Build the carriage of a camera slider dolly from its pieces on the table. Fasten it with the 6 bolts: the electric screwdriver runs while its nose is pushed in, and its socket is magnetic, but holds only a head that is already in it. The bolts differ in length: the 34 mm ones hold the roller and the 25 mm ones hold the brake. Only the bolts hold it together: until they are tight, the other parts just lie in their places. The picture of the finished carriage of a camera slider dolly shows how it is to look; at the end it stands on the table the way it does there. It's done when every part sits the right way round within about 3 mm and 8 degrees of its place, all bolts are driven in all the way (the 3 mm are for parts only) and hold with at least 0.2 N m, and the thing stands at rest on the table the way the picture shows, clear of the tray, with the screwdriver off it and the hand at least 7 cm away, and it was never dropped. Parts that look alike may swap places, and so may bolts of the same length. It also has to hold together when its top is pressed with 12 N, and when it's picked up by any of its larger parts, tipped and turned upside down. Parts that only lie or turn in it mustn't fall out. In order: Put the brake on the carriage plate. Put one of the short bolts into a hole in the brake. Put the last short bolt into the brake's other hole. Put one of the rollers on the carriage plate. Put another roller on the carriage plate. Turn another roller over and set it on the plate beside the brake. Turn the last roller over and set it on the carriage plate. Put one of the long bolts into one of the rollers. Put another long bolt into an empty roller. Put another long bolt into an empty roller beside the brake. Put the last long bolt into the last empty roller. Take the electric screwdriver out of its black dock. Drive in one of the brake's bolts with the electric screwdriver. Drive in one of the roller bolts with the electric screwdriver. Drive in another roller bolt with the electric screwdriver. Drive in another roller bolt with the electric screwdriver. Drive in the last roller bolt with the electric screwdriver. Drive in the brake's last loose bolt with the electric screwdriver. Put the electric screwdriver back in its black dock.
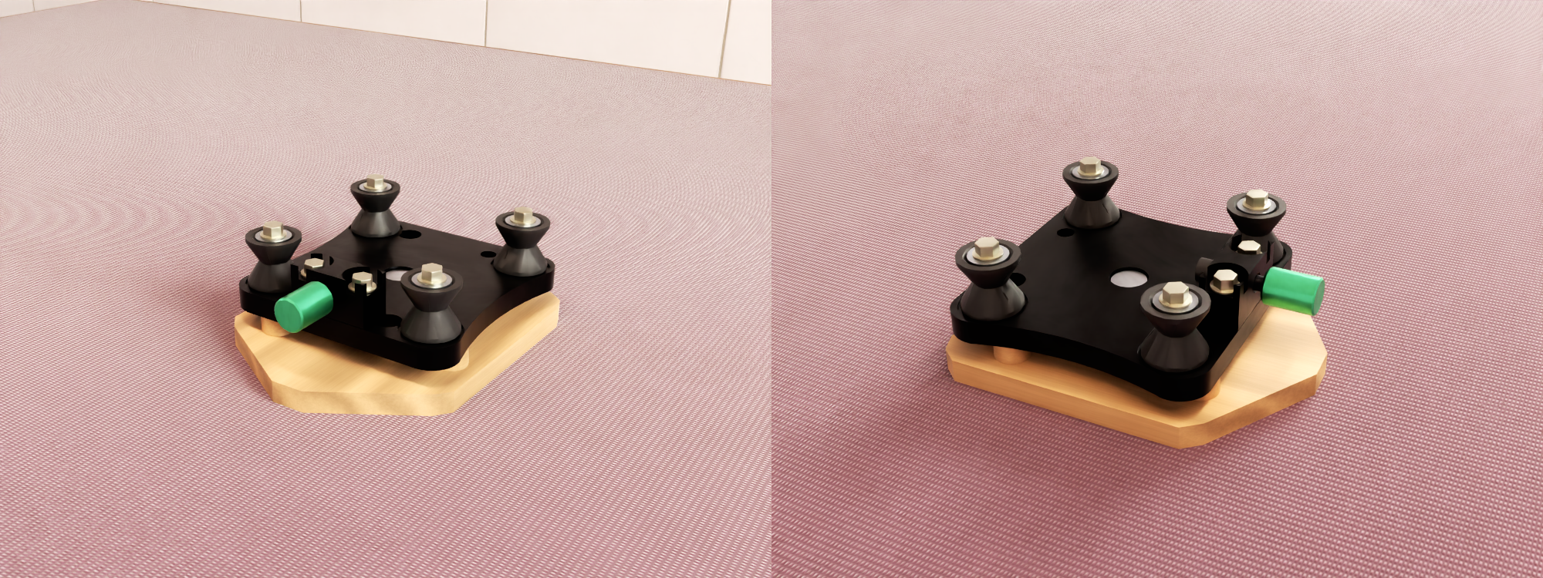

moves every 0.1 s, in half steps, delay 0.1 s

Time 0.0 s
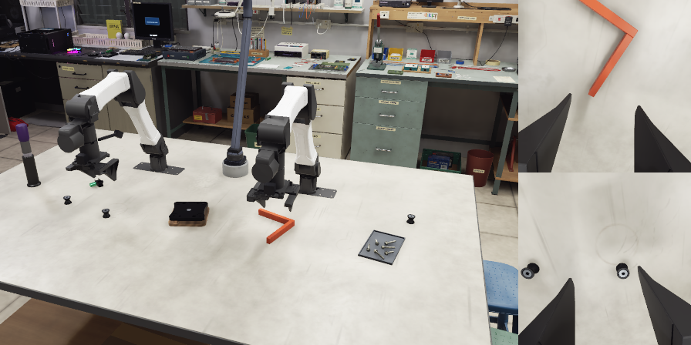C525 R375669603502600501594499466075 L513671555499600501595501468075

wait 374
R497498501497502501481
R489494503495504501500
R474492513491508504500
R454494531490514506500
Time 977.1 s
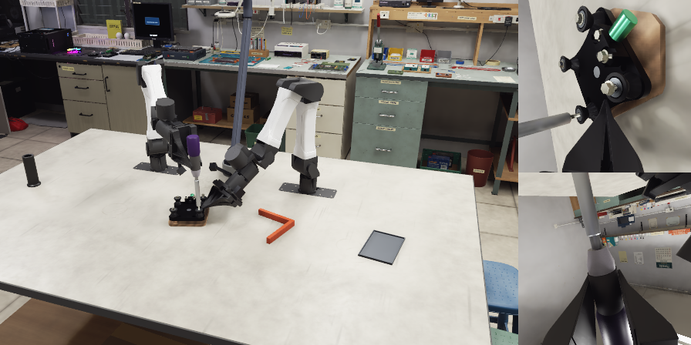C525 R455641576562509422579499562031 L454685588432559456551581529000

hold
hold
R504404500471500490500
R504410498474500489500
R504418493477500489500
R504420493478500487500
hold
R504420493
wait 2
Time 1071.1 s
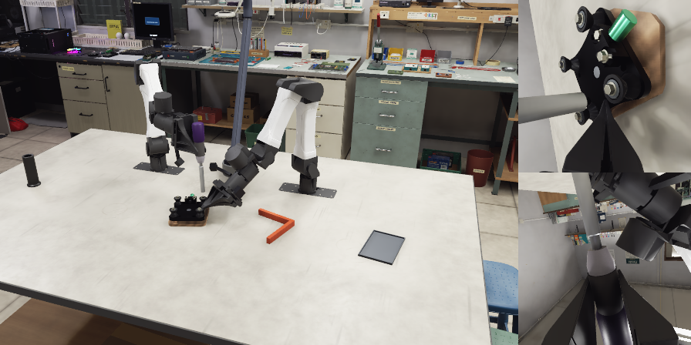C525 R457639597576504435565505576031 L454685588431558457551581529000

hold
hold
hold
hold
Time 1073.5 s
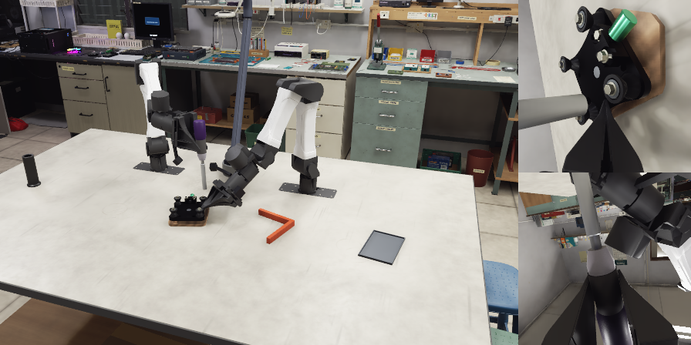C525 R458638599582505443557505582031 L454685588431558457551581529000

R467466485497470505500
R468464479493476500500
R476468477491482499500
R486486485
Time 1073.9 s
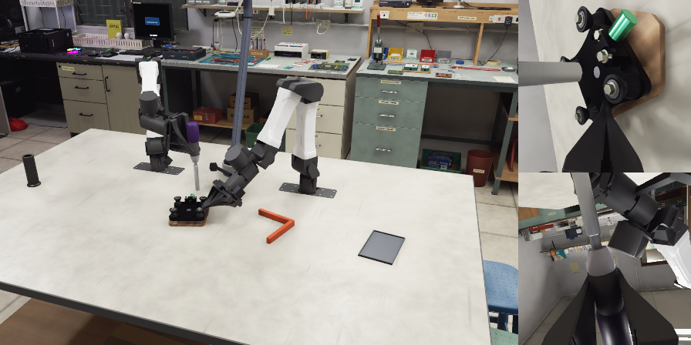C525 R452639597588512454547501588031 L454685588431558457551581529000

R495500492489488498500
R501500498
R503494499
R503490499485492498500
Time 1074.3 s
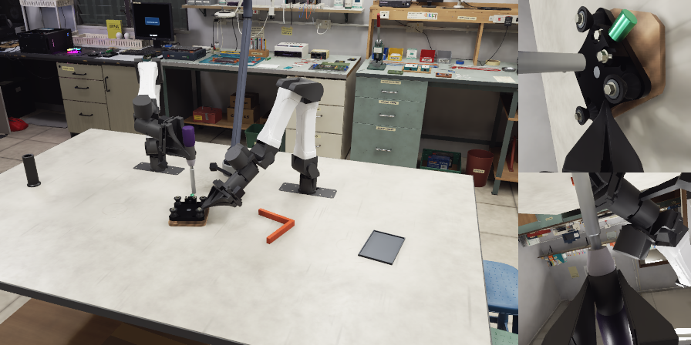C525 R450642595589513457544498590031 L454685588431558457551581529000

hold
hold
hold
hold
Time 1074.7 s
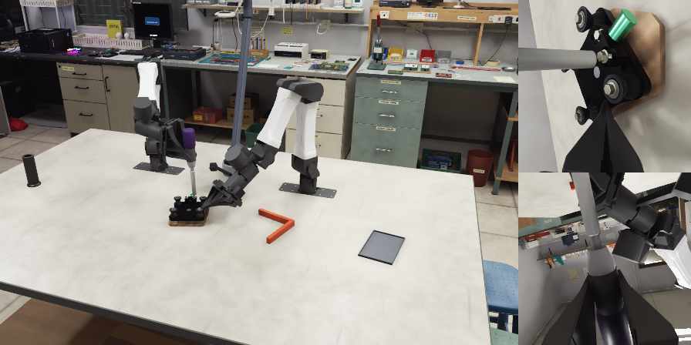C525 R450644596590514458543497590031 L454685588431558457551581529000

hold
hold
hold
hold
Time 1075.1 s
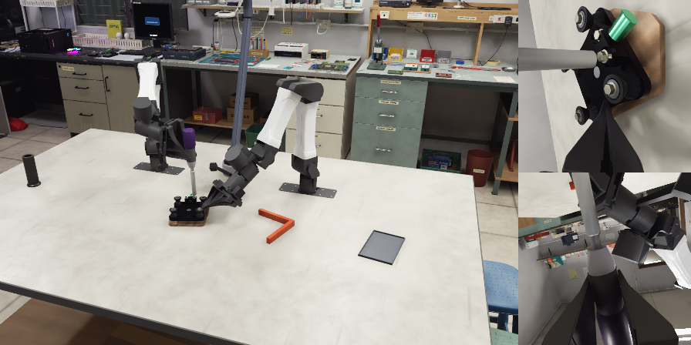C525 R450644596590514458543497590031 L454685588431558457551581529000

hold
hold
hold
hold
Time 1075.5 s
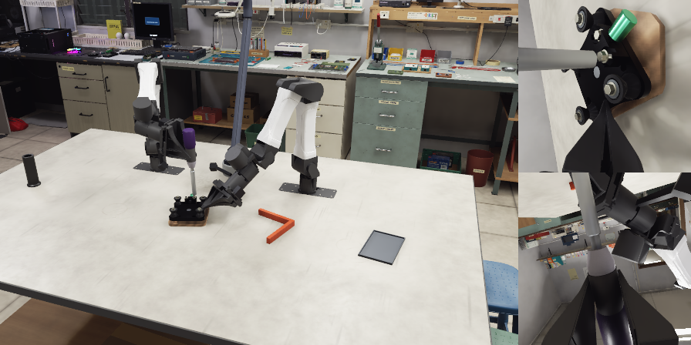C525 R450644596590514458543497590031 L454685588431558457551581529000

hold
hold
hold
hold
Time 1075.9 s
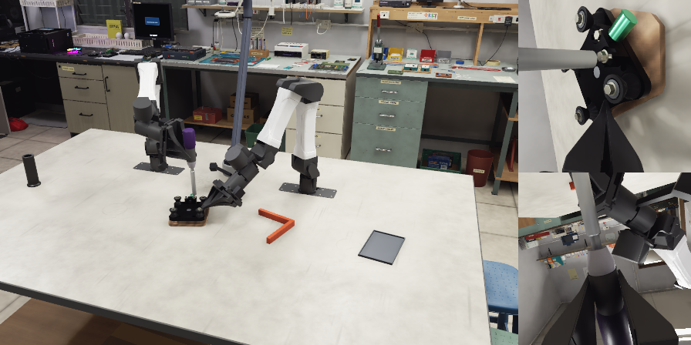C525 R450644596590514458543497590031 L454685588431558457551581529000

hold
hold
hold
hold
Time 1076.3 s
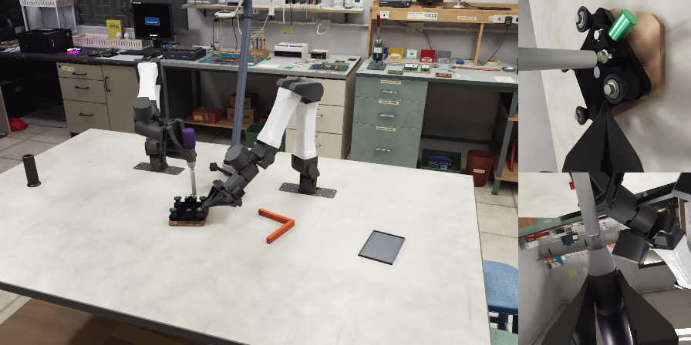C525 R450644596590514458543497590031 L454685588431558457551581529000

hold
hold
hold
hold
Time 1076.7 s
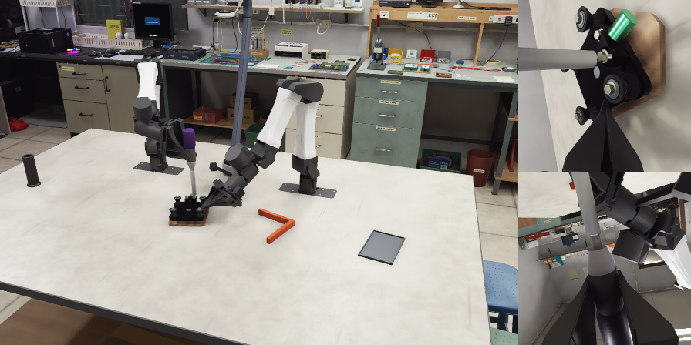C525 R450644596590514458543497590031 L454685588431558457551581529000

hold
hold
hold
hold
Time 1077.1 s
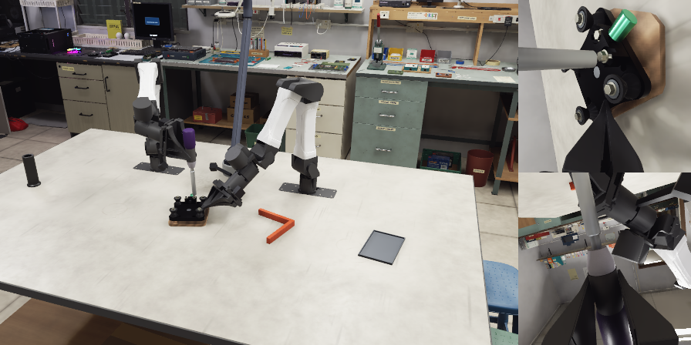C525 R450644596590514458543497590031 L454685588431558457551581529000

hold
hold
hold
hold
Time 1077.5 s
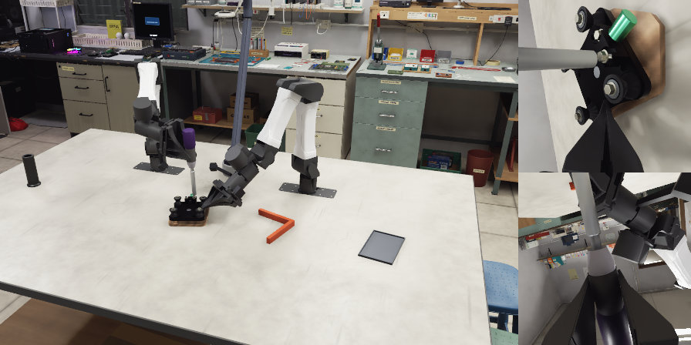C525 R450644596590514458543497590031 L454685588431558457551581529000

hold
hold
hold
hold
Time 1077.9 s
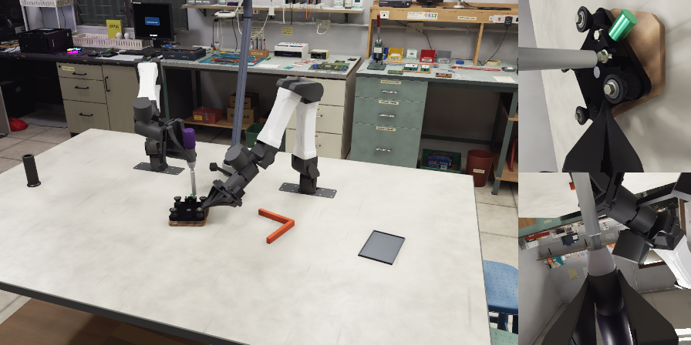C525 R450644596590514458543497590031 L454685588431558457551581529000

hold
hold
hold
hold
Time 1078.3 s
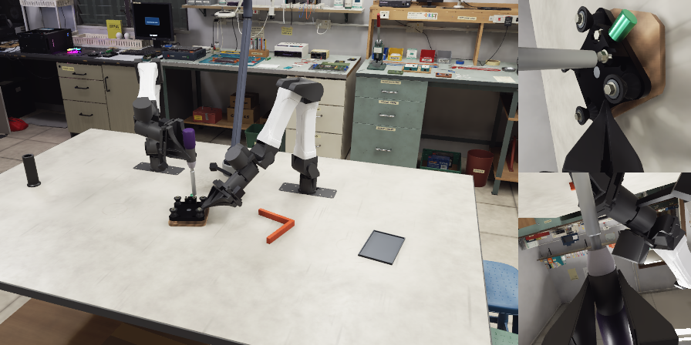C525 R450644596590514458543497590031 L454685588431558457551581529000

R500468493483496497500
R498458492484500495500
R496454491485500494500
R494454490
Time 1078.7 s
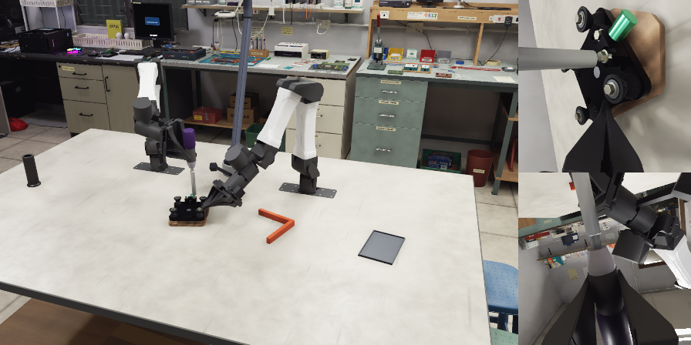C525 R450644596590514458543497590031 L454685588431558457551581529000

hold
R496454491484500495500
hold
hold
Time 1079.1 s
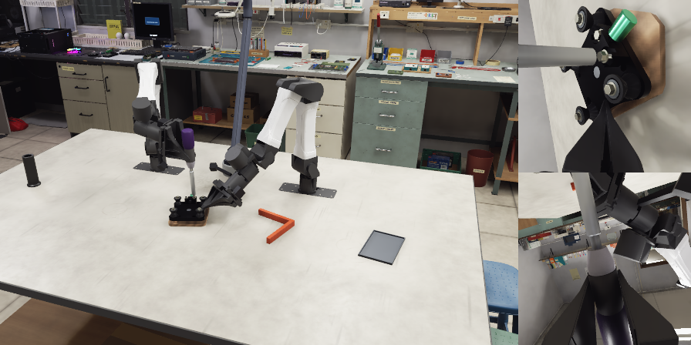C525 R449644595589514457544495590031 L454685588431558457551581529000

hold
hold
hold
hold
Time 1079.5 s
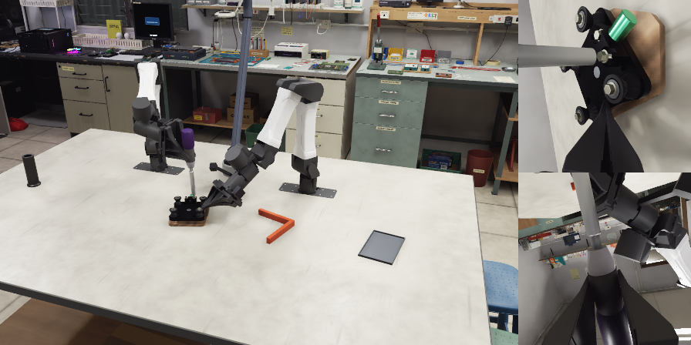C525 R449644595589514457544495590031 L454685588431558457551581529000

hold
hold
hold
hold
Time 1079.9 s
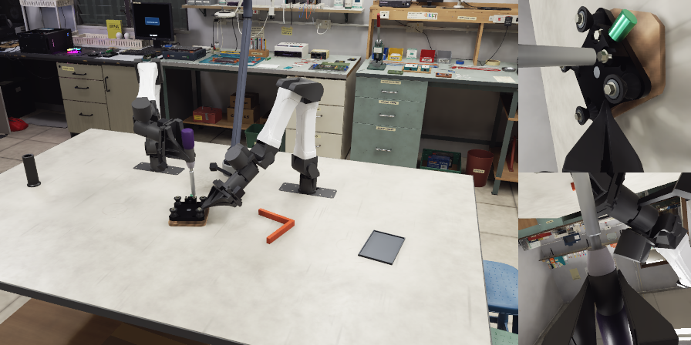C525 R449644595589514457544495590031 L454685588431558457551581529000

hold
hold
hold
hold
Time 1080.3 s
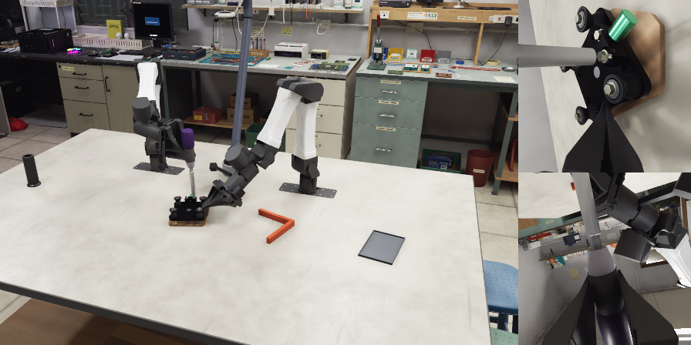C525 R449644595589514457544495590031 L454685588431558457551581529000

hold
hold
hold
hold
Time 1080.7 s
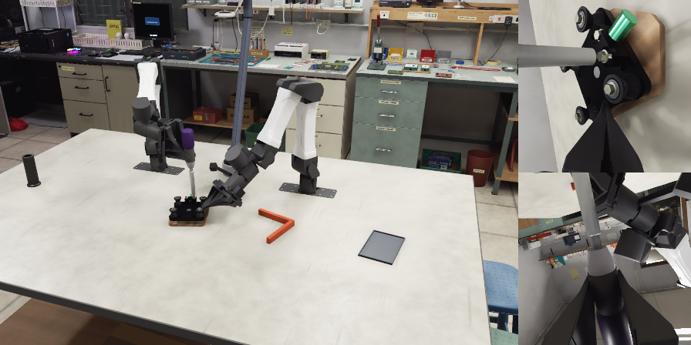C525 R449644595589514457544495590031 L454685588431558457551581529000

hold
hold
hold
hold
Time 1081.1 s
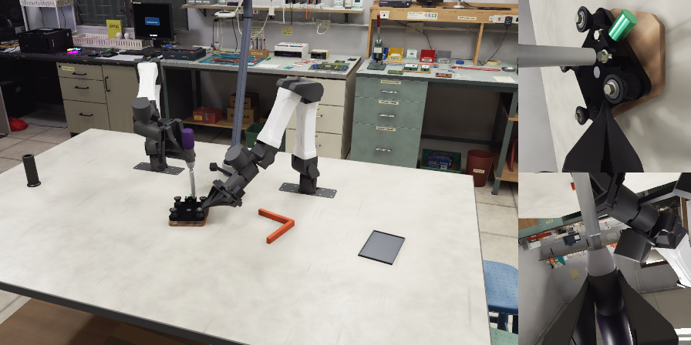C525 R449644595589514457544495590031 L454685588431558457551581529000

hold
hold
hold
hold
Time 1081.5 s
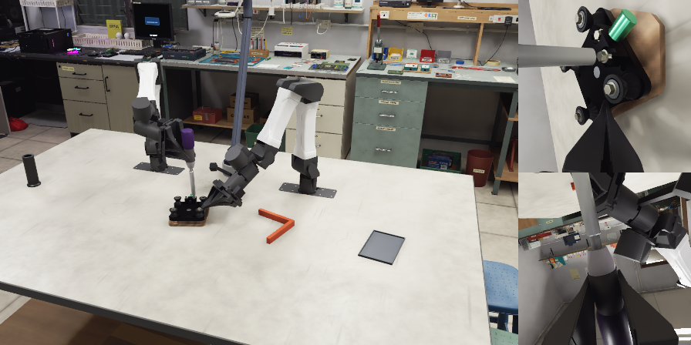C525 R449644595589514457544495590031 L454685588431558457551581529000

hold
hold
hold
hold
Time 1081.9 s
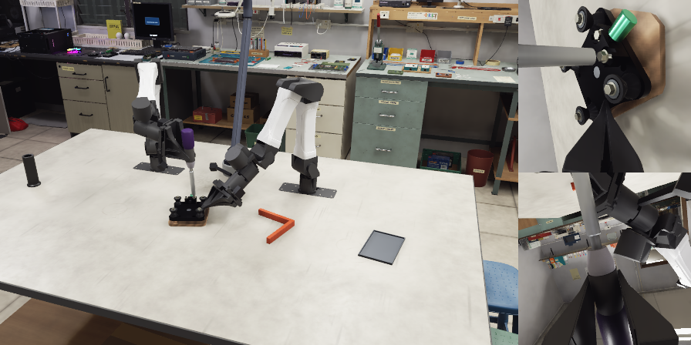C525 R449644595589514457544495590031 L454685588431558457551581529000

hold
hold
hold
hold
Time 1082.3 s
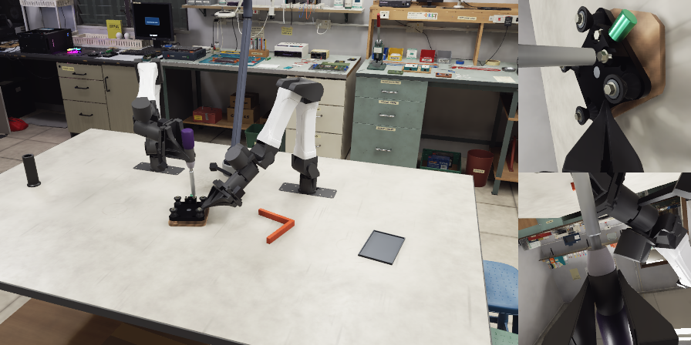C525 R449644595589514457544495590031 L454685588431558457551581529000

hold
hold
R500456493
R502464492486498496500
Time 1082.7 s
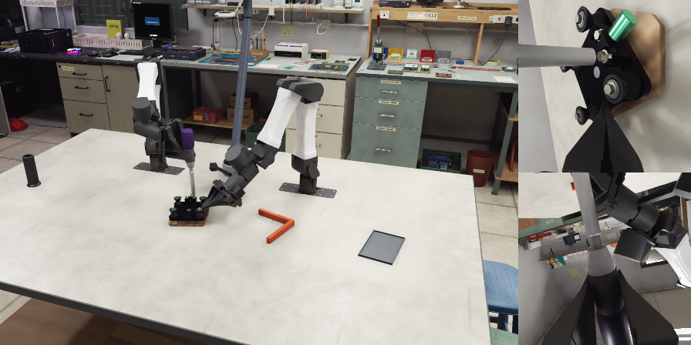C525 R449644595589514457544495590031 L454685588431558457551581529000

R504474489488496497500
R505480487489496498500
R504488486492496498500
R503502490498498499500
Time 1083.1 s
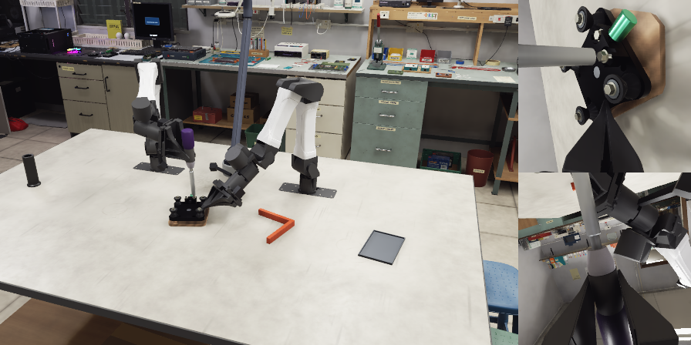C525 R449644595589514457544495590031 L454685588431558457551581529000

R502508497504498500500
R501506498
hold
hold
